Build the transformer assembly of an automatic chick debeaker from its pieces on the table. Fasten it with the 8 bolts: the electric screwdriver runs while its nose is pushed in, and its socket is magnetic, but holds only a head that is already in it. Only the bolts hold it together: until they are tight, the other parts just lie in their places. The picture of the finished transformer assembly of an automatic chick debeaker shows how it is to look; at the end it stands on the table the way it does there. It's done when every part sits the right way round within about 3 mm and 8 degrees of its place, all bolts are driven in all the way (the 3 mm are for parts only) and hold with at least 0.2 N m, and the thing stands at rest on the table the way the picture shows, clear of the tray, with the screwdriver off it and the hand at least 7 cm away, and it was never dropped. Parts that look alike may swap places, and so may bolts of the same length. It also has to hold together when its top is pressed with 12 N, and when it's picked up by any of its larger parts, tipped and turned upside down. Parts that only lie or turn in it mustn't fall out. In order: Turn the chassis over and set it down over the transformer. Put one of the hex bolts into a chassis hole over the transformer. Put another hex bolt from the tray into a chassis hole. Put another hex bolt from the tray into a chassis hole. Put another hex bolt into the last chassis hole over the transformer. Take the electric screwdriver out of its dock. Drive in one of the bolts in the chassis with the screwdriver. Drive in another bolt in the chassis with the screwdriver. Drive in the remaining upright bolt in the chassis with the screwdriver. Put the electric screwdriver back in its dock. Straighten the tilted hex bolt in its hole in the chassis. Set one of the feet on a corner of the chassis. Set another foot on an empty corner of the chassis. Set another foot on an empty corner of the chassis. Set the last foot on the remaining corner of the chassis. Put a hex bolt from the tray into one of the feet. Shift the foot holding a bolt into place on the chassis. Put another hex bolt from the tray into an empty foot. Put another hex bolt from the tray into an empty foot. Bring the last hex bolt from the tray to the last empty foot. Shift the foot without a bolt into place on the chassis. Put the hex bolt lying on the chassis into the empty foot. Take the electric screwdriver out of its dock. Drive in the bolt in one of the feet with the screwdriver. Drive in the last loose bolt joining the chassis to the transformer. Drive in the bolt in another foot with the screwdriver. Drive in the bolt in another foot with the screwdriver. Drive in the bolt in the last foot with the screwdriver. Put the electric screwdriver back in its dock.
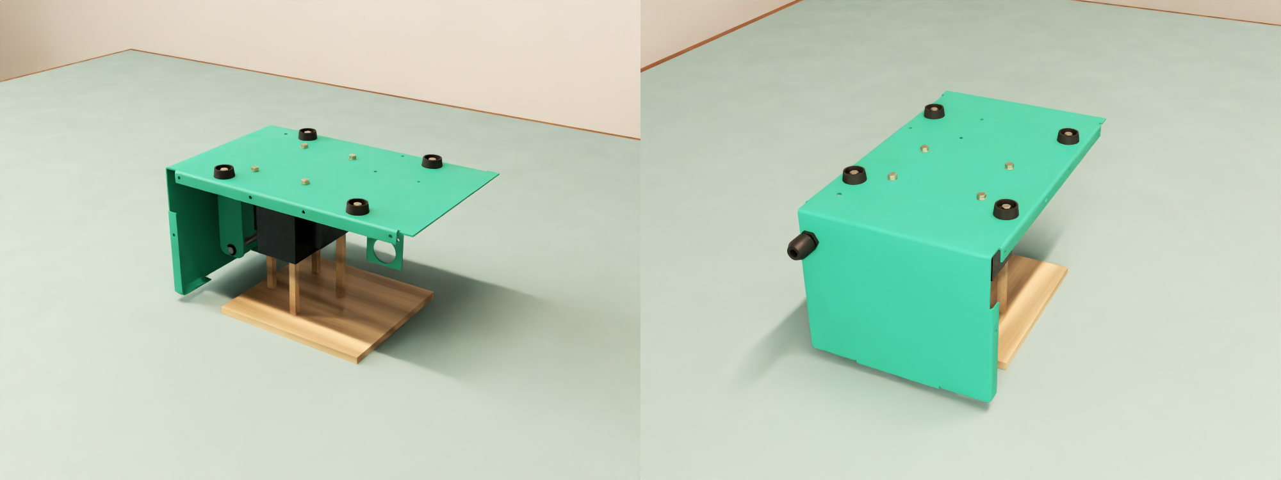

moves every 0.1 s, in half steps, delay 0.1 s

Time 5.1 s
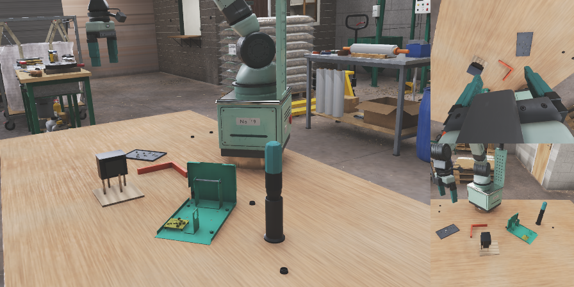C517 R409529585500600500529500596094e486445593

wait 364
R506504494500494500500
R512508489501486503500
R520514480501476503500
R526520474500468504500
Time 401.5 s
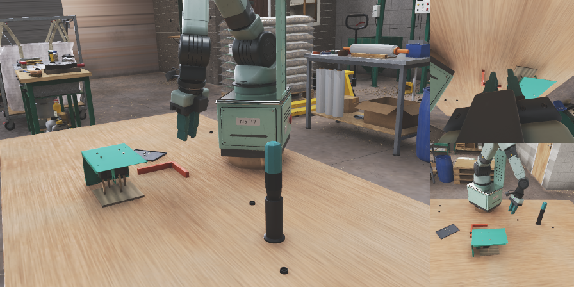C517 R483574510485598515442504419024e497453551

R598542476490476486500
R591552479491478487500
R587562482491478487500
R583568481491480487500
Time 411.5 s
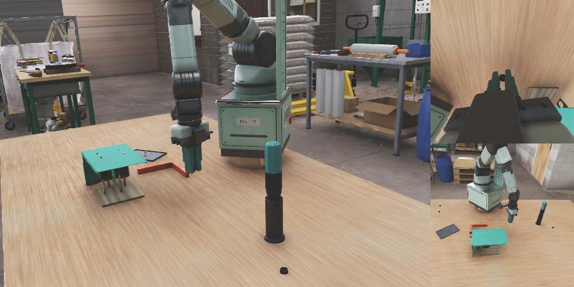C517 R476595512501600500421501439015e479465552

R411462522500536500500
R411460522500536500500
R411456522502534501500
R413456521500534500500
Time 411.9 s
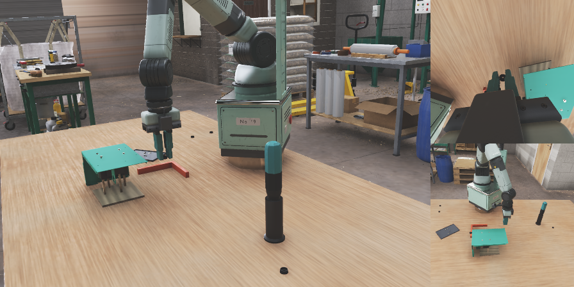C517 R456586517500600500407501463015e473463564

R418468522500534500500
R426486520500530500500
R456512510500518500500
R482528503
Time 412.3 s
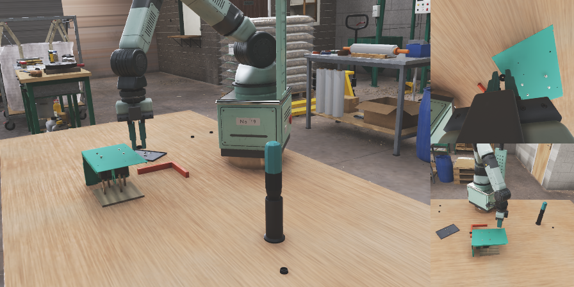C517 R442583520501600500402501483015e469464569

R496530500
R499524502
hold
hold
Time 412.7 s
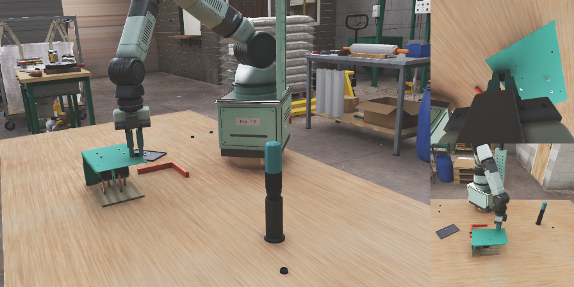C517 R441588521501600500401501483015e467467567

R501500498
hold
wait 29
R498502499500502500500
R498504499
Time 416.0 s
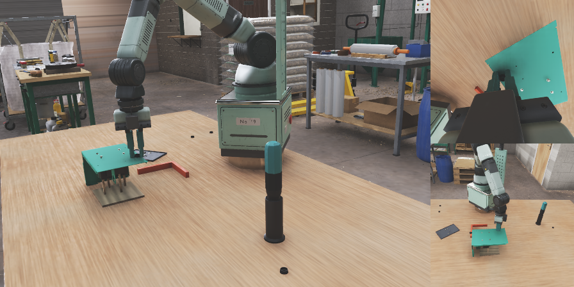C517 R441588521501600500401501483015e467467567

R500506500
R500504500
hold
hold
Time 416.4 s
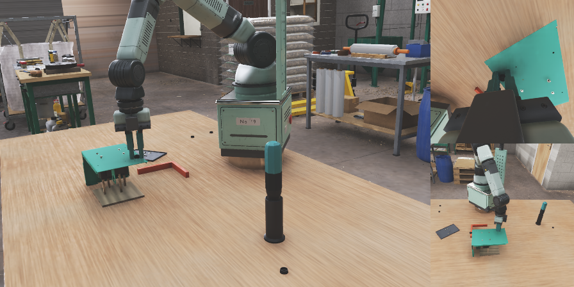C517 R441589520501600500401501484015e467468566

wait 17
R500502500500500500509
hold
hold
hold
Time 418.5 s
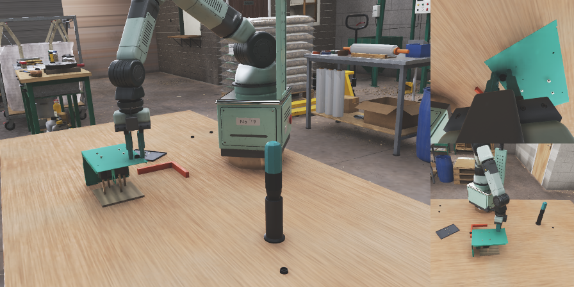C517 R441589521501600500401501484024e467468566

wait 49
R500496500
R500486500
R499472502
R496454507500502500500
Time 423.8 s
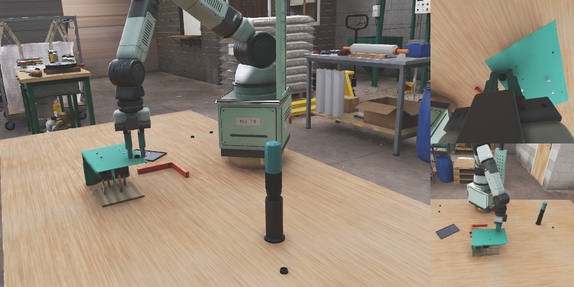C517 R441588520501600500401501484024e467467567

R491444522500508500504
R478444550498518499500
R470458573499526497500
R463476588499532497500
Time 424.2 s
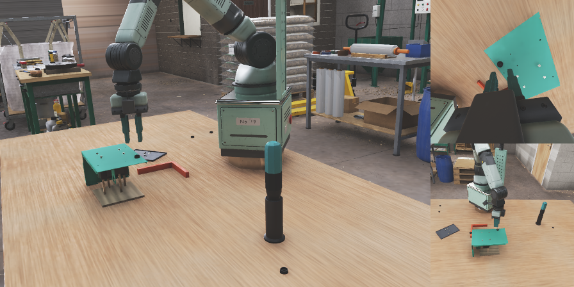C517 R437575528501600499400501493028e471459577

R460490593499534497497
R461500599499536497500
R464502598499534497500
R469502601499536497500
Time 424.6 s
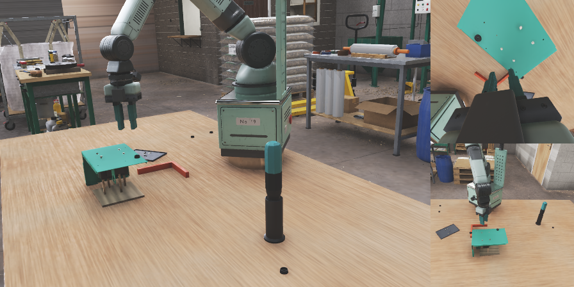C517 R430573546502600498401503515026e471457586

R475502600498536499500
R480502603500536500500
R484500604501534498500
R489498600499534497500
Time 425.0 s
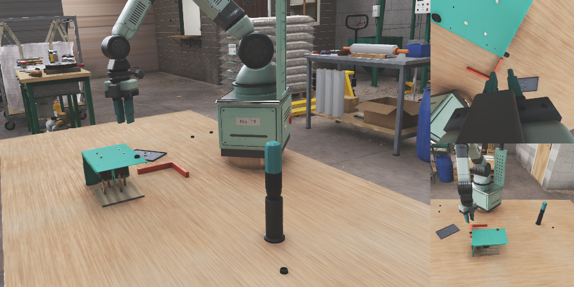C517 R424574571503600497410504544025e472455599

R495498606498536499500
R502498603500534500500
R506500603500536500500
R511502602500536500500
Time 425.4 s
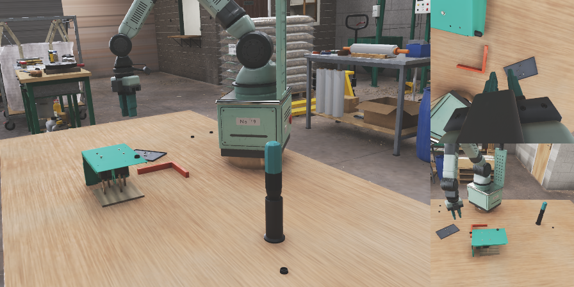C517 R424573593503600495425505566025e475453610

R519504602501536498500
R523506602503536499500
R527506600502536501500
R531510600500536500500
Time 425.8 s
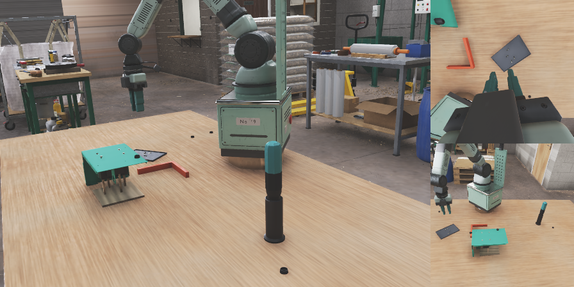C517 R427574613502600495444505582025e478453616

R535512595501534498500
R541518592503534499500
R547524591503536499500
R552530587503536499500
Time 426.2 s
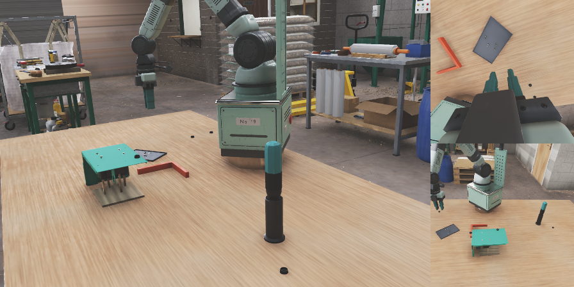C517 R435577634501600495467504594025e482453625

R553534581503534499500
R558540577503532499500
R559544575503532499500
R559548568503532499500
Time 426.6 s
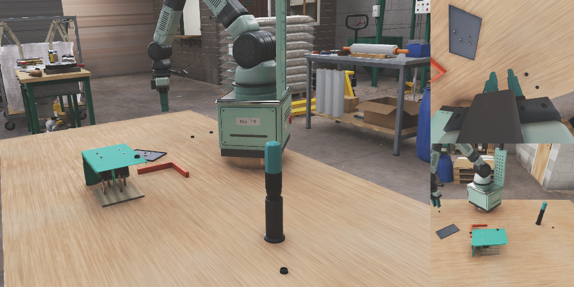C517 R448586654500600497496503600025e484457637

R562554567503532499500
R559560563503528499500
R554564557503526499500
R543570544503522499500
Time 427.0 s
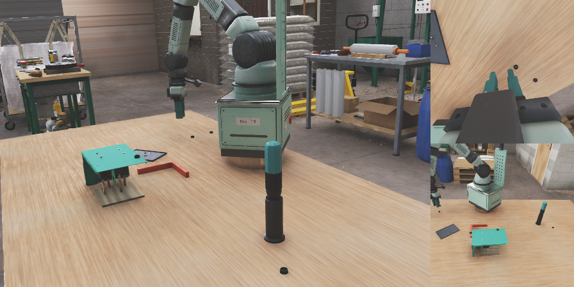C517 R460597667500600499517501599025e484463646

R534574533501516498500
R517564518500508500500
R506550509
R501534503
